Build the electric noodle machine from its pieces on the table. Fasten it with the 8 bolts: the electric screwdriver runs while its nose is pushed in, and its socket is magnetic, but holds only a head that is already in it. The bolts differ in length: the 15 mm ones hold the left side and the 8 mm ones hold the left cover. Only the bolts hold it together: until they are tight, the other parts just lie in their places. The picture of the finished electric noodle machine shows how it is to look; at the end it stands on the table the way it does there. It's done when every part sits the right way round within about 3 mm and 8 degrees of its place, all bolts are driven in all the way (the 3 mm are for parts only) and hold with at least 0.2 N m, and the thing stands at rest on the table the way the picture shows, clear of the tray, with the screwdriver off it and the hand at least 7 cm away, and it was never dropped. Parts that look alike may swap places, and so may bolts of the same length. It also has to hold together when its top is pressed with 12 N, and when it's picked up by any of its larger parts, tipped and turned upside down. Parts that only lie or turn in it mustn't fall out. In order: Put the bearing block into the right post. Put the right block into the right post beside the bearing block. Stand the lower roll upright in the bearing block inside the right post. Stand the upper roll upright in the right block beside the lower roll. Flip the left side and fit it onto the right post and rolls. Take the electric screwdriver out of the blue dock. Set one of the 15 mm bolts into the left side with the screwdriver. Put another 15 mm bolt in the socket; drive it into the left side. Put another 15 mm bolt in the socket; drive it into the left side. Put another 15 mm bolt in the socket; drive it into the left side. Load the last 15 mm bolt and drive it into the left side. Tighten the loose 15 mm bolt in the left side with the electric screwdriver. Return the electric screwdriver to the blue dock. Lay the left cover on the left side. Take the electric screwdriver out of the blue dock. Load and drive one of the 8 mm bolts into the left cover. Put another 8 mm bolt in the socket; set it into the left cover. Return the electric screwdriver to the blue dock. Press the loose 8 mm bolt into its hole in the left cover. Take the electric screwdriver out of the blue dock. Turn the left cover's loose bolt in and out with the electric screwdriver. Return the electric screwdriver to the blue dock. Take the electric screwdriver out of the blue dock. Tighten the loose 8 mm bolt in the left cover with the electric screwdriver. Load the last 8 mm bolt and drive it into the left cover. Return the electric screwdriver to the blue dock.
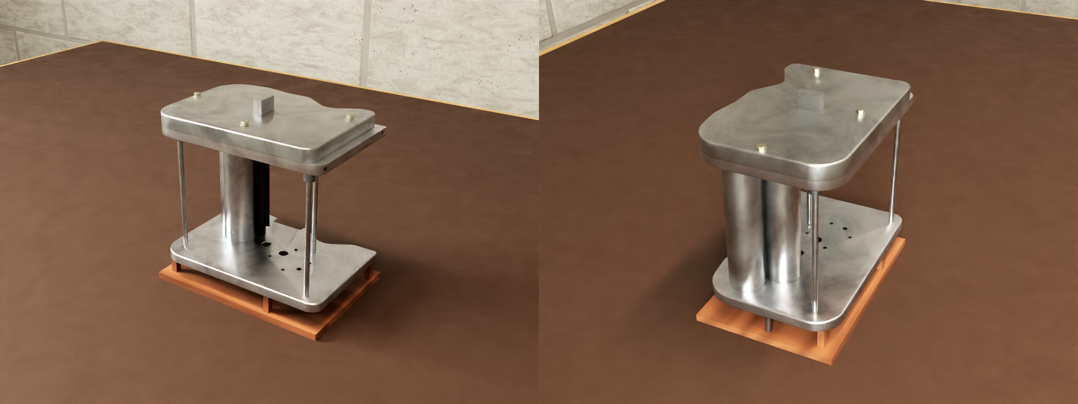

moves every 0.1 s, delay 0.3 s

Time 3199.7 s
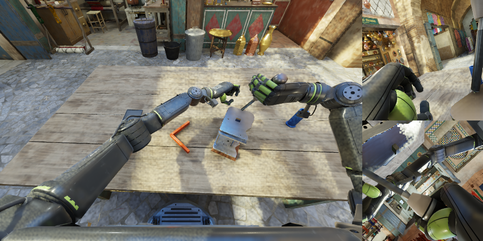C550 R561567347444497583418520446000t515542623i521549624m506544622r488547622l473548609e616594256 L564604371575566504444566451009t518470608i518435611m506457576r491460566l479461560e460585306 E500550

Lt499520500i505490500
Lt498509498i504495499m501479500
Lt499504499
hold
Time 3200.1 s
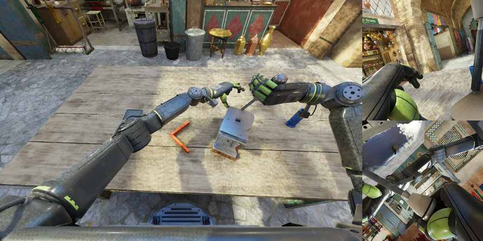C550 R561567347444497583418520446000t515542623i521549624m506544622r488547622l473548609e616594256 L564604371575566504444566451089t516506624i521398625m506407626r491460566l479461560e460585306 E500550

Lm500498500
hold
hold
hold
L499497499t500490502i500511501m500511500
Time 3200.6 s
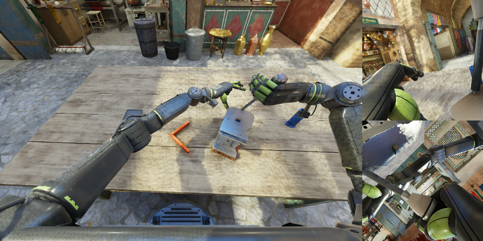C550 R561567347444497583418520446000t515542623i521549624m506544622r488547622l473548609e616594256 L564604371575566504444566451096t515512623i524396625m506393625r491460566l479461560e460585306 E500550

L498494498498500500500t500488502i500512501m500512500
L497490495496501500500t500487501i500511500m500511500
L497485493494501500500t500490500i500509499m500512500
L497480491493501500500t500491500i500510500m500512500e487480510
L496477490491502501500t500490500i500511500m500512500
L495475489490502501500t500490500i500512500m500512500
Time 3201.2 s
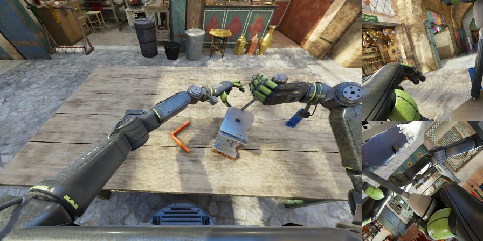C550 R561567347444497583418520446000t515542623i521549624m506544622r488547622l473548609e616594256 L564601370575566501443564448077t515499625i524408626m506406625r491460566l479461560e459584307 E500550

L495476489489502500500t500491500i500512500m500512500
L495477488489502500500t500491500i500505500m500505500
L495479488489502501500t500496500m500502500
L496481488489502501500t500494499i499505499m500505499r500500499l500500499
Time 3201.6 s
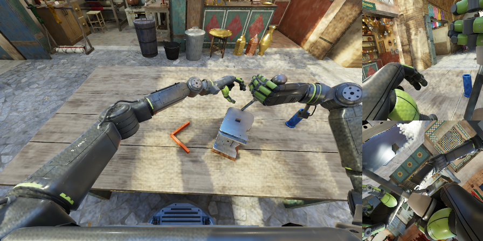C550 R561567347444497583418520446000t515542623i521549624m506544622r488547622l473548609e616594256 L562592366574566490442556441050t515487625i524423626m506422626r491460566l479461560e452575312 E500550

L495484488488502500500t501483496i499512498m500512497r500500497l501500497
L495489488488503500500t502473492i498516496m500516495
L495494488487503501500t500501501i501497501m500498501r499500501l500500501
L495497487487502501500t499511503i501491502l500500502
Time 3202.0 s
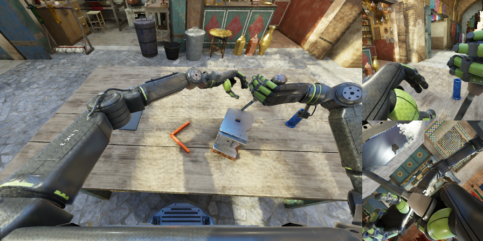C550 R561567347444497583418520446000t515542623i521549624m506544622r488547622l473548609e616594256 L561584360573564477440545434036t515479624i523429625m506429625r491460566l479461559e448566314 E500550

L495499486487502500500r500500502
L495499487488503500500
L496500489489502500500e499497501
L496500491491501500500
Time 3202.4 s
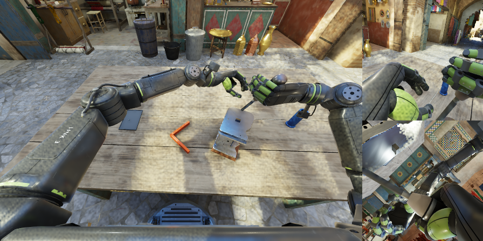C550 R561567347444497583418520446000t515542623i521549624m506544622r488547622l473548609e616594256 L559582355571559463437532429029t515474624i524430625m506431625r490460566l479461559e446562315 E500550

L497500493494501501500
L497499496497501500500
L498499498499501500500
hold
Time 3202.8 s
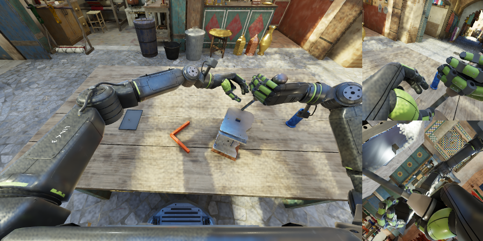C550 R561567347444497583418520446000t515542623i521549624m506544622r488547622l473548609e616594256 L558582350570553453435520427034t515478624i524429626m506429625r490460566l479461559e444561315 E500550

hold
hold
hold
hold
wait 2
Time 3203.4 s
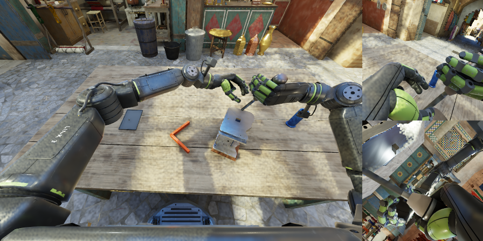C550 R561567347444497583418520446000t515542623i521549624m506544622r488547622l473548609e616594256 L557582350570553451434519427034t515478624i524429626m506429625r490460566l479461559e444561315 E500550

hold
hold
hold
hold
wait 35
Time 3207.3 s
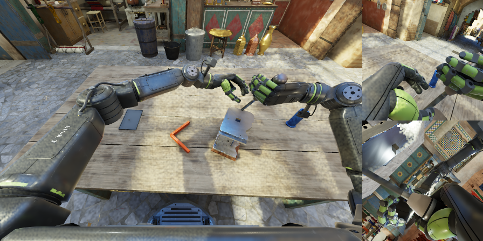C550 R561567347444497583418520446000t515542623i521549624m506544622r488547622l473548609e616594256 L557582350570553451434519427034t515478624i524429626m506429625r490460566l479461559e444561315 E500550

hold
hold
hold
hold
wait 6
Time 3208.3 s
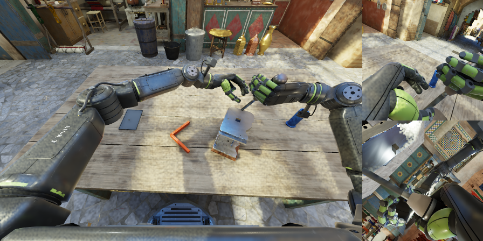C550 R561567347444497583418520446000t515542623i521549624m506544622r488547622l473548609e616594256 L557582350570553451434519427034t515478624i524429626m506429625r490460566l479461559e444561315 E500550

hold
hold
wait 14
Le502505499
Le503514498
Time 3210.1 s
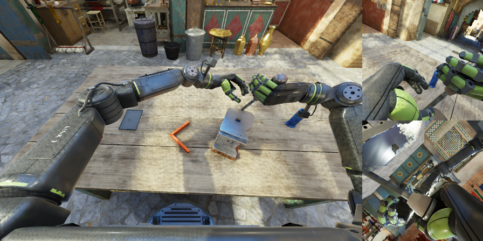C550 R561567347444497583418520446000t515542623i521549624m506544622r488547622l473548609e616594256 L557582350570553451434519427034t515478624i524429626m506429625r490460566l479461559e444561315 E500550

L499499498e504520497
Le505522496
Le507522495
Le509522494
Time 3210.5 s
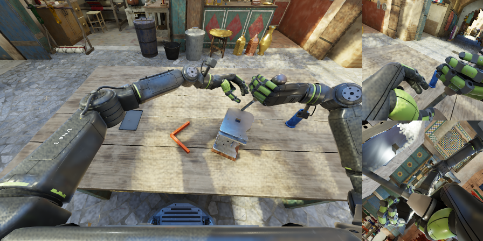C550 R561567347444497583418520446000t515542623i521549624m506544622r488547622l473548609e616594256 L557582350570553451434519427034t515478624i524429626m506429625r490460566l479461559e444564315 E500550

Le511522494
Le513522493
Le515522492
L500498499e517521491
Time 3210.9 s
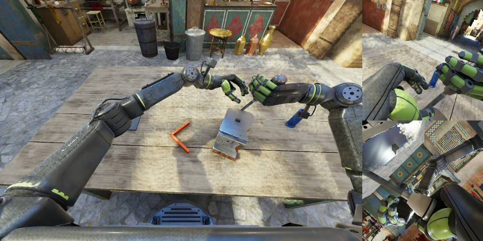C550 R561567347444497583418520446000t515542623i521549624m506544622r488547622l473548609e616594256 L557582350570553451434519427034t515478624i524429626m506429625r490460566l479461559e446574313 E500550

Le516518491
L499499499
hold
hold
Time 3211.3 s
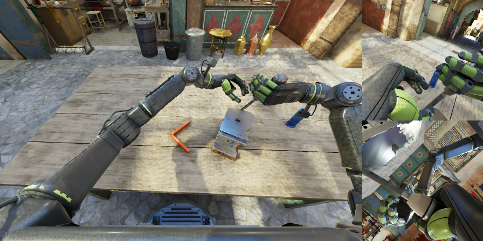C550 R561567347444497583418520446000t515542623i521549624m506544622r488547622l473548609e616594256 L558582350570552451434519427034t515478624i524429626m506429625r490460566l479461559e453584308 E500550

hold
hold
hold
hold
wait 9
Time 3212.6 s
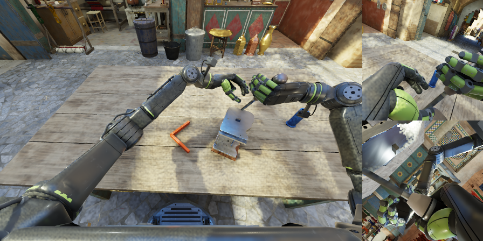C550 R561567347444497583418520446000t515542623i521549624m506544622r488547622l473548609e616594256 L557582350570553451434519427034t515478624i524429626m506429625r490460566l479461559e453585308 E500550

hold
hold
hold
hold
hold
hold
hold
hold
hold
hold
Rt503524489
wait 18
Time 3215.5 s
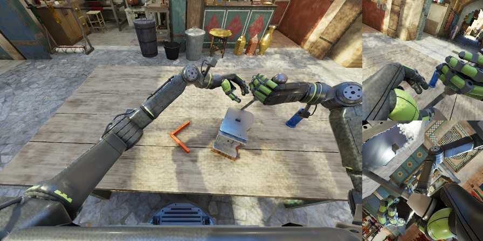C550 R561567347444497583418520446000t515542623i521549624m506544622r488547622l473548609e616594256 L557582350570553451434519427034t515478624i524429626m506429625r490460566l479461559e453585308 E500550

hold
hold
hold
hold
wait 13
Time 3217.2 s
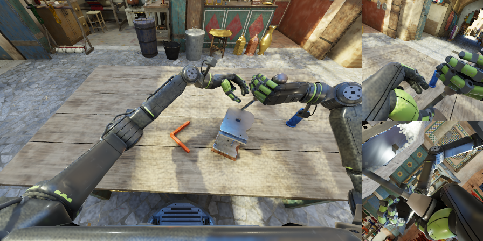C550 R561567347444497583418520446000t515542623i521549624m506544622r488547622l473548609e616594256 L557582350570553451434519427034t515478624i524429626m506429625r490460566l479461559e453585308 E500550

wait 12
Lt500498500i500502500m500501500
L501500499499500499500
L503501498498500498500
L506502495497501497500e504501499
L507503494497501496500
L508505494497501496500e505502498
L508505493497501497500
L507504493498501498500e503499499
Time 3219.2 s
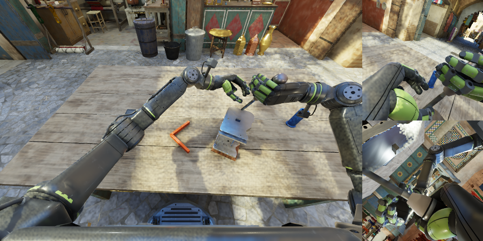C550 R561567347444497583418520446000t515542623i521549624m506544622r488547622l473548609e616594256 L559582349571549449434518427030t515476624i524431625m506430625r490460566l479461559e454585307 E500550

L506503494
L505503495e501498501
L505503495
L503501497e500496502
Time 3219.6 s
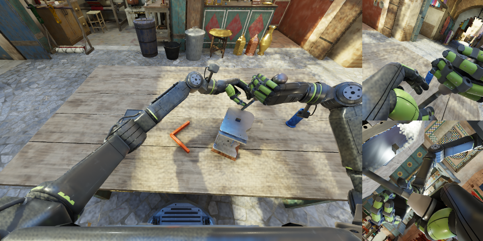C550 R561567347444497583418520446000t515542623i521549624m506544622r488547622l473548609e616594256 L563585346572544446434518427030t515476624i524431625m506430625r490460566l479461559e456586307 E500550

L501500498
L499499499
hold
hold
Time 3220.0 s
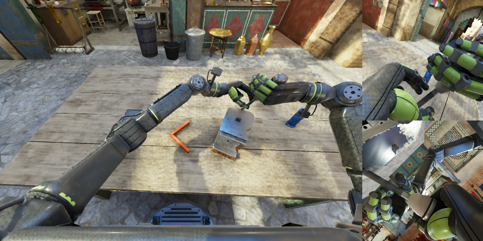C550 R561567347444497583418520446000t515542623i521549624m506544622r488547622l473548609e616594256 L565586345572544446434518427030t515476624i524431625m506430625r490460566l479461559e456585307 E500550

hold
hold
hold
hold
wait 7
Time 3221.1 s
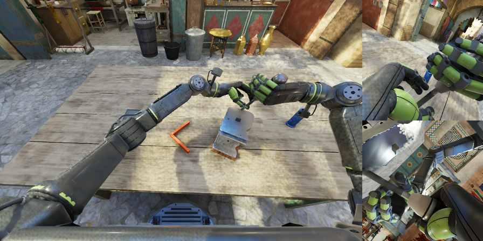C550 R561567347444497583418520446000t515542623i521549624m506544622r488547622l473548609e616594256 L565586345572544446434518427030t515476624i524431625m506430625r490460566l479461559e456585307 E500550

hold
hold
hold
hold
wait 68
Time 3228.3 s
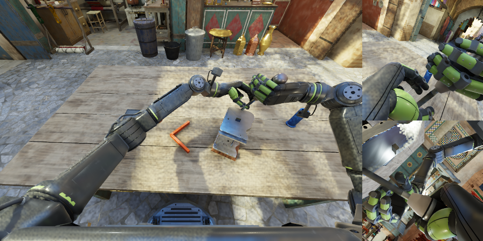C550 R561567347444497583418520446000t515542623i521549624m506544622r488547622l473548609e616594256 L565586345572544446434518427030t515476624i524431625m506430625r490460566l479461559e456585307 E500550

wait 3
Lt500498500i500503500m500502500
Lt500495500i500505500m500505500
Li500505500
Lt500495500i500506500m500505500
Lt500499500i500501500m500501500
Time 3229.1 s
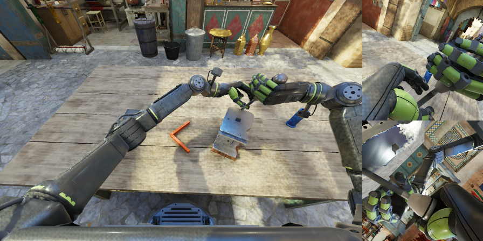C550 R561567347444497583418520446000t515542623i521549624m506544622r488547622l473548609e616594256 L565586345572544446434518427028t515475624i524432626m506431625r490460566l479461559e456585307 E500550

Lt500495499i500503499m500503499r500500499l500500499
Lt501489497i499505498m500505498r500500497l500500498
Lt501486496i499507498m500507498l501500497
Lm500505498r500500497
